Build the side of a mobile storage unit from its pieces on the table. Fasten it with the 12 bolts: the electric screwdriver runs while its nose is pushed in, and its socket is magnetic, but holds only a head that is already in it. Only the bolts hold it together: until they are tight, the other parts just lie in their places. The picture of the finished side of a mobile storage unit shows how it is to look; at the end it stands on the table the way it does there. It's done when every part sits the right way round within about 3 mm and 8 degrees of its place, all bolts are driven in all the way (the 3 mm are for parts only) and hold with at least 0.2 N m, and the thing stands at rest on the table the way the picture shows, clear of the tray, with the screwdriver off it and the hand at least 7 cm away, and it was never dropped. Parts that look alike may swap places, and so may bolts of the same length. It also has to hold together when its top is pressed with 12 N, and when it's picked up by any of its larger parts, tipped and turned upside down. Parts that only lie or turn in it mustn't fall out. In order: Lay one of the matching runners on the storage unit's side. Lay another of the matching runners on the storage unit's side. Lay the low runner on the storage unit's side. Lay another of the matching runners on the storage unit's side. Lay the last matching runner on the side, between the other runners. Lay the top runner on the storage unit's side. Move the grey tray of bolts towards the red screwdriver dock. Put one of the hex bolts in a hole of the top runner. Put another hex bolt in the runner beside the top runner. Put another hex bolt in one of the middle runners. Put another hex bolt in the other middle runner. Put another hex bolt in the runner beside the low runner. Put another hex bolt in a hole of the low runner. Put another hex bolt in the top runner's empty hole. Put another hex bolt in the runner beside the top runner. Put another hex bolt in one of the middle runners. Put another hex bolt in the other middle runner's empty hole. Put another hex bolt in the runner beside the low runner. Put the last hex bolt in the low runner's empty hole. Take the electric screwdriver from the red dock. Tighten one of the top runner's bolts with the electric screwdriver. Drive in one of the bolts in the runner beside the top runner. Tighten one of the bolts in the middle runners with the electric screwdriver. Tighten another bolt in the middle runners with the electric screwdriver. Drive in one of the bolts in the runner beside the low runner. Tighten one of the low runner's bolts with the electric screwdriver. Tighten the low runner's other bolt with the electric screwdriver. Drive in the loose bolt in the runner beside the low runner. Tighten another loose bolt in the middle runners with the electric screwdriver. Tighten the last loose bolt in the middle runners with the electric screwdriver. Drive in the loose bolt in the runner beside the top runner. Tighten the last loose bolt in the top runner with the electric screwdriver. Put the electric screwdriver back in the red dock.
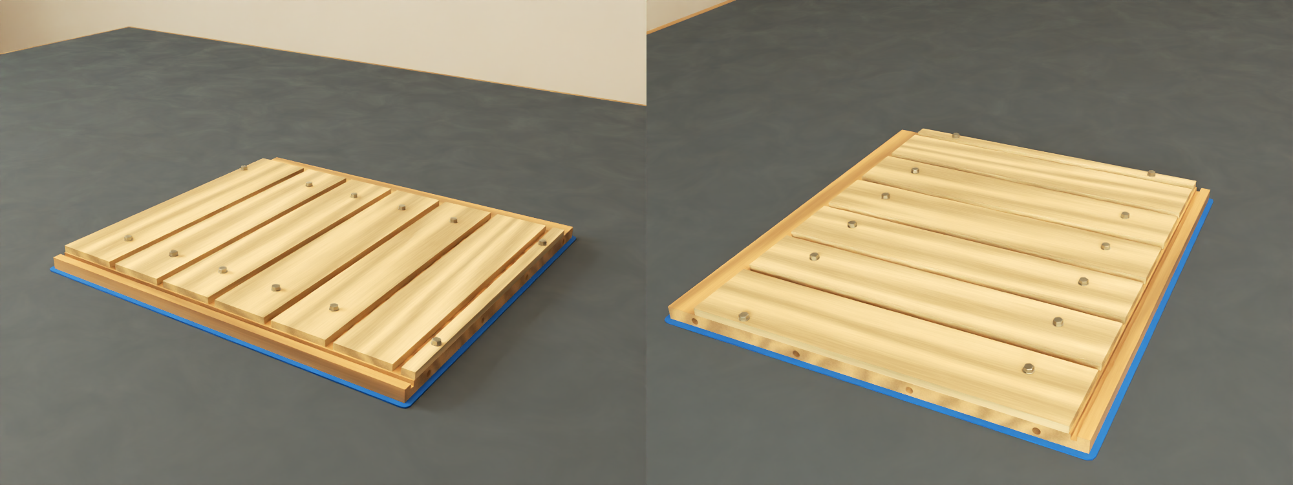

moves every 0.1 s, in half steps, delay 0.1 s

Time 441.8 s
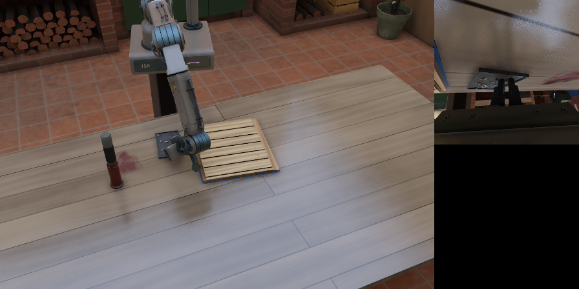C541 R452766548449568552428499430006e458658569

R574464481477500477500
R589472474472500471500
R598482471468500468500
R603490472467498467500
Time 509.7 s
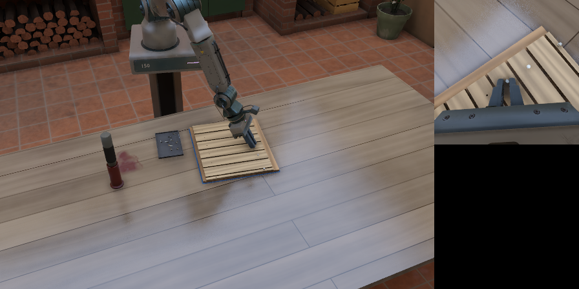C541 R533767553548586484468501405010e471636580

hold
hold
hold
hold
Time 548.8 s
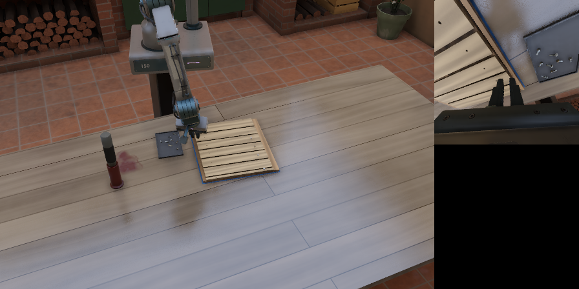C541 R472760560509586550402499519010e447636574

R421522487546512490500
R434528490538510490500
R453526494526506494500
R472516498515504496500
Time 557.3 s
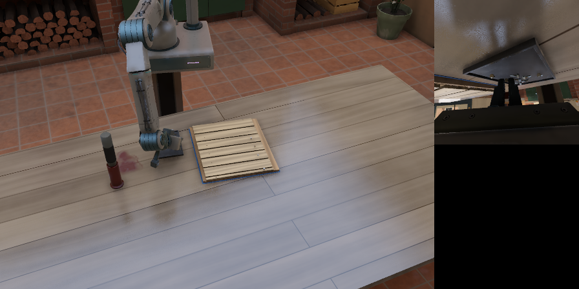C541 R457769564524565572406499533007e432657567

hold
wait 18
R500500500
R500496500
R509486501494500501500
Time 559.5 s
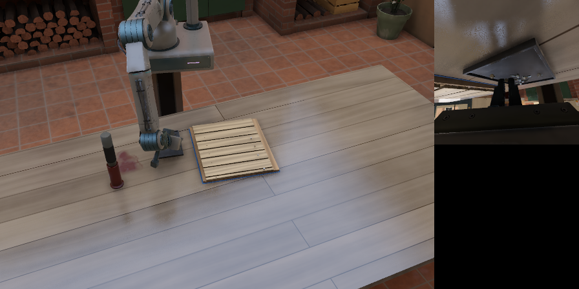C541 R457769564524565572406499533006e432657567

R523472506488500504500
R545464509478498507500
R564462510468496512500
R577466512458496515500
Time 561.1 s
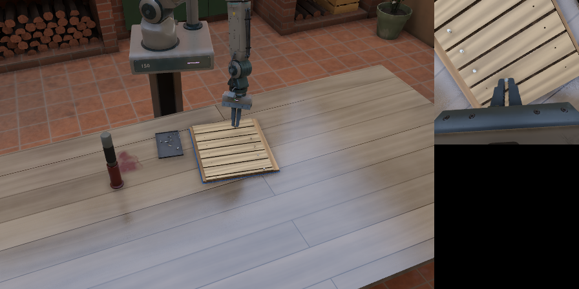C541 R519760577492594468403501524006e514625632

R560514508464496509500
R543516505475498507500
R520516502488500504500
R504512498
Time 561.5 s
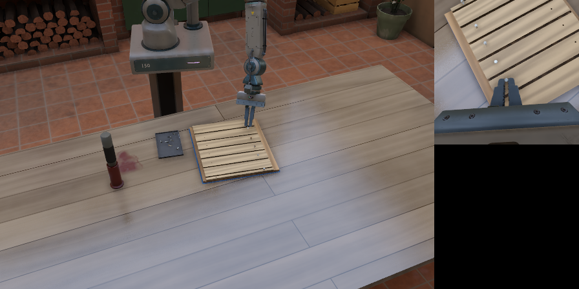C541 R529763579489587451403500523006e526639655

hold
hold
hold
hold
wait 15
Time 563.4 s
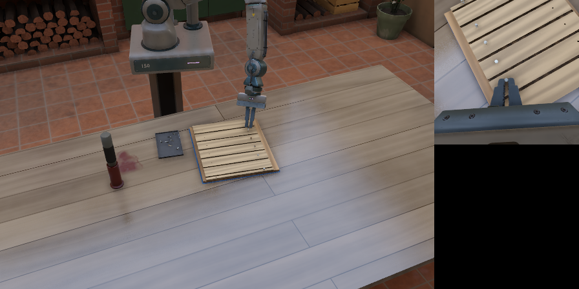C541 R529763578489586451403500523006e526640655

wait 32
R499502502
R499504502
R499506502
hold
R500504500
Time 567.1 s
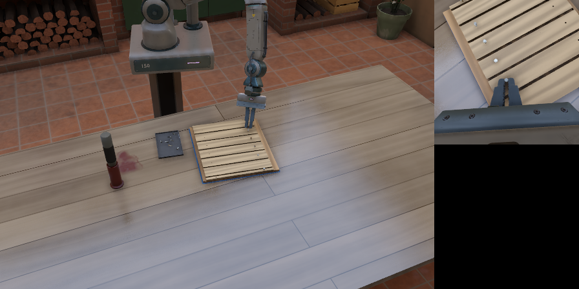C541 R529764579489586451403500523006e527640655

R500504500
R498504499
R498504499
hold
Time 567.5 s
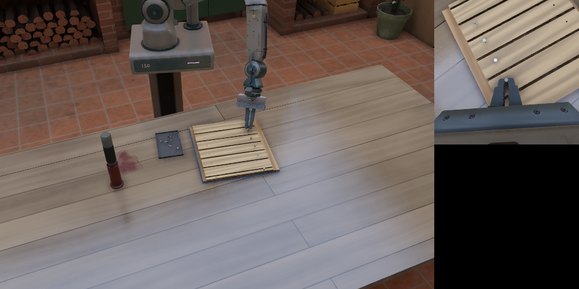C541 R528765579489586451403500523006e527641655

R499502502
hold
R500502500
hold
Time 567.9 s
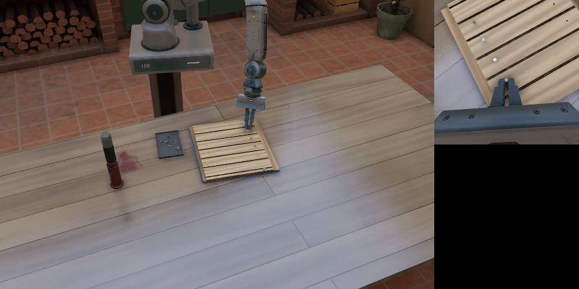C541 R528766579489586451403500523006e527642655

hold
R498500499
R498502499
hold
R500502500
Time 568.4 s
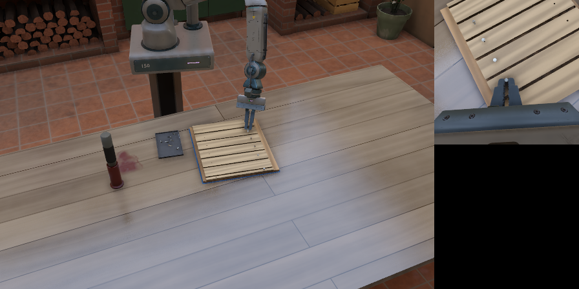C541 R528766579489586451403500523006e527642655

hold
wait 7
R500500500498500499504
hold
hold
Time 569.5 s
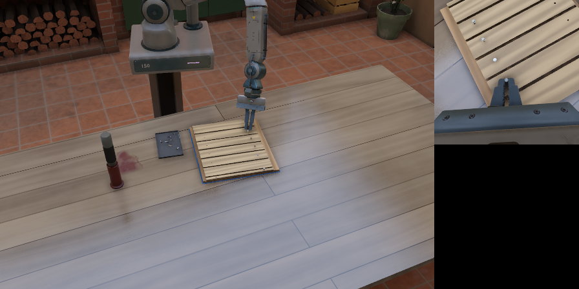C541 R528766579489586450403501523010e527642655

hold
hold
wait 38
R500496500
R498494499502500501500
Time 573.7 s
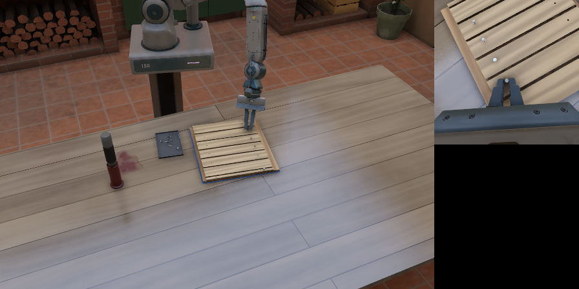C541 R528766579489586450403501523010e527642655

R486486495507500500500
R471478489515500496500
R452476481526498494500
R437478475536498494500
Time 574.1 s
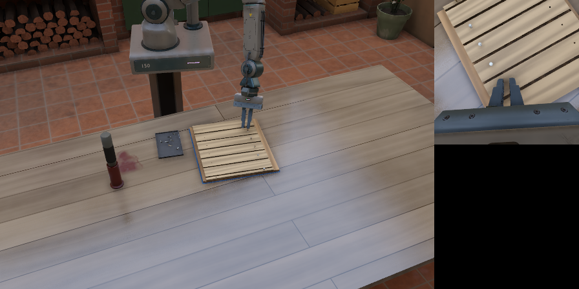C541 R523762577491591460402500522010e521631641

R430484471540498491500e389430330
R430490468541498490500e380454343
R427494469543498491500e379476362
R420494464548498490500
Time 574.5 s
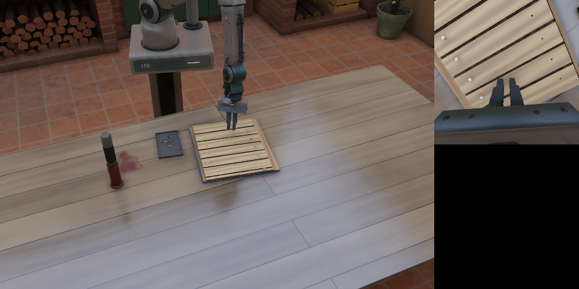C541 R507760570497599488402500521010e496620608

R411494460551498489500e367512380
R404498460552498488500
R406502464554498489500
R409504463553498491500
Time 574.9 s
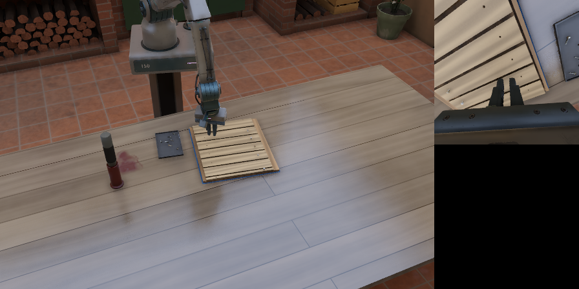C541 R487759561505596527402499519010e470626585

R411506463551498489500
R413510464551498489500
R415514465547498492500
R424524466543500494500
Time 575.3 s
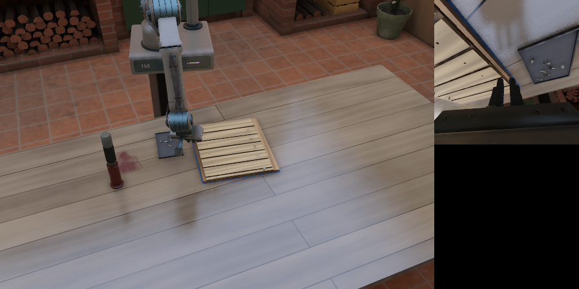C541 R468761553511579560402500517010e454646571

R437528471535500495500
R458524480524498497500
R477514491513498499500
R491506499506500499500
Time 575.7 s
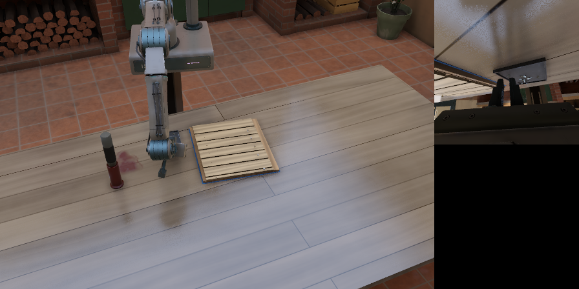C541 R458765548512566574401499517010e447666567

hold
hold
R500500500
hold
hold
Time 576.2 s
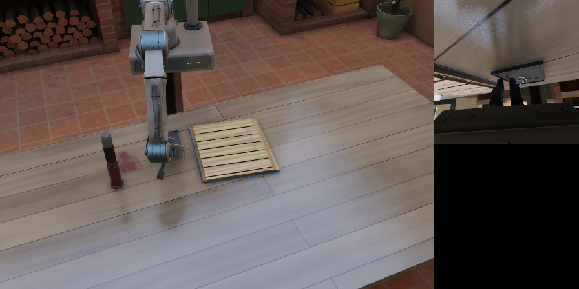C541 R458766548512565575401499517010e446667567

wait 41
R500502503
R501502506500502500500
R502502511500504500500
R501504516500506500500
R502506518500506500500
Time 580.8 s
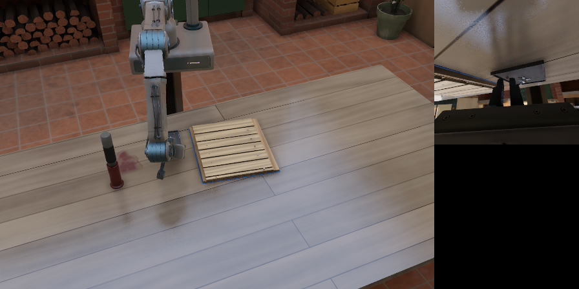C541 R458766550514565575402499519010e446665567

R503506517499506502500
R504504515499506502500
R502504511
R500506507
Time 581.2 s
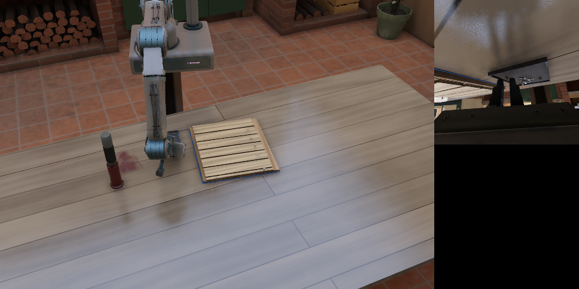C541 R459767554517566574403499523010e445663567

R499506504
R499504502
R499504502
R499504502
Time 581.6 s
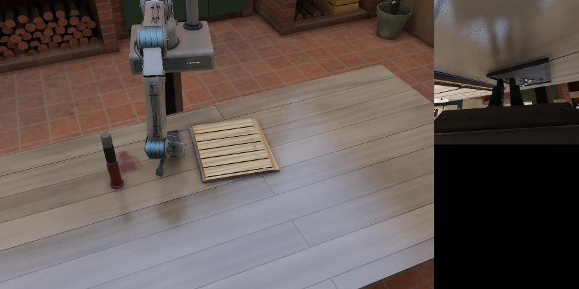C541 R459769554517566574403499523010e445663567

R500504503
R500504503
R498504503500500500496
hold
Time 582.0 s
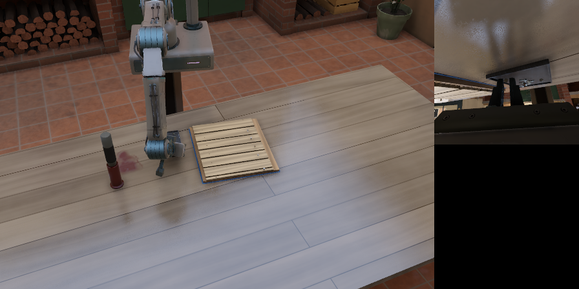C541 R459769555517566574403499523007e445663567

R499504502500500500497
hold
hold
hold
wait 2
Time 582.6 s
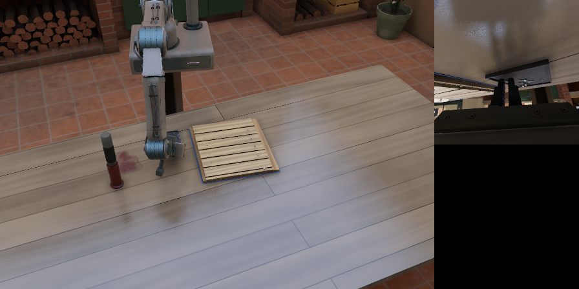C541 R459769555517565574403499523006e445663567

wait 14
R500500503
R507492505497502500500
R518478510492506501500
R533464516482512505500
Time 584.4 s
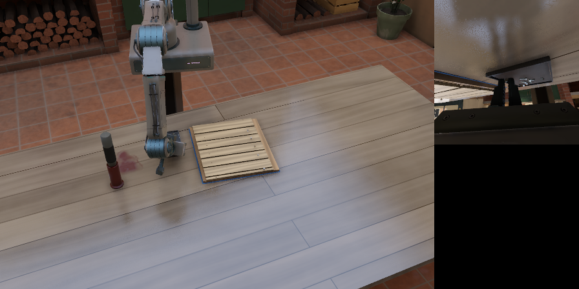C541 R460767556518567572403499525006e446659567

R552460527474518509500
R570464536466524513500e545380541
R579472540461528517500
R580480543459530517500
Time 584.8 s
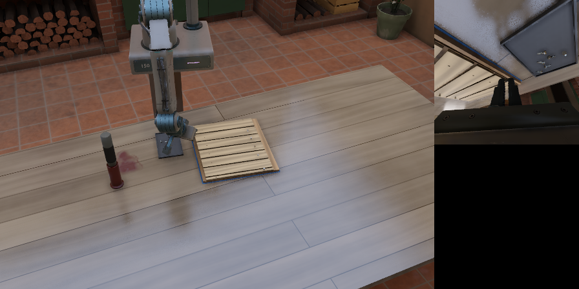C541 R475760563522584550409498542006e454634576

R578490545459530520500
R577496547460530526500
R576500545461530529500
R571502542463530528500
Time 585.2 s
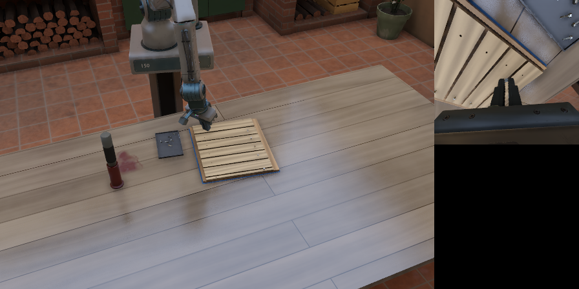C541 R492758574512598518421499562006e472619591

R564504537469528527500e625488597
R561506535472526527500e631504609
R558504536473524528500e633516627
R556504539478522528500e627530640
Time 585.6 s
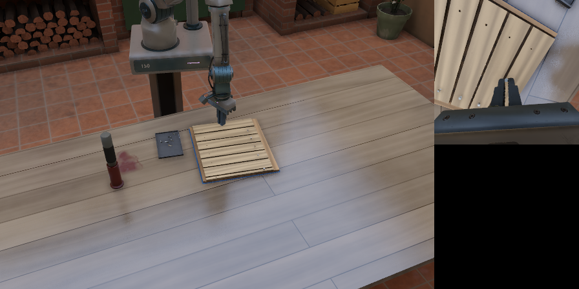C541 R505759582494600495436500577006e500619614

R555504541479524530500e616548649
R562504543476526534500e606566662
R566504549475528539500
R558508546479524534500
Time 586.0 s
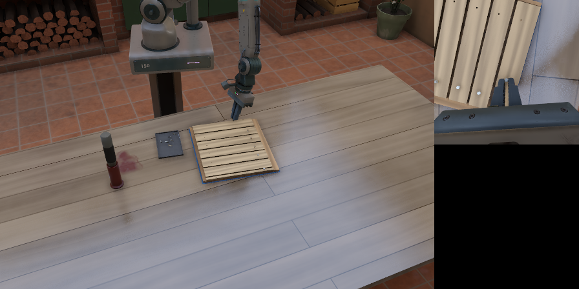C541 R518760592468593483452499588006e522632648

R543514537484520526500
R524516522491512516500
R512516511497506508500
R505510503500502503500
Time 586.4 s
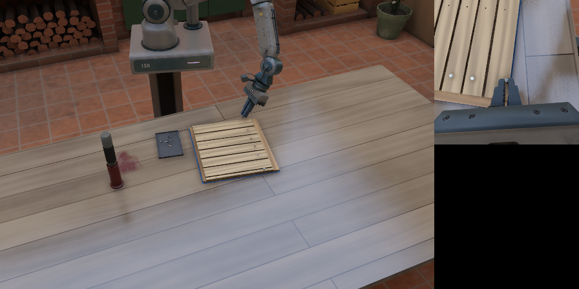C541 R525763597454586480461501592006e529645660

hold
hold
hold
hold
R500500500
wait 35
R500502500
R500504500
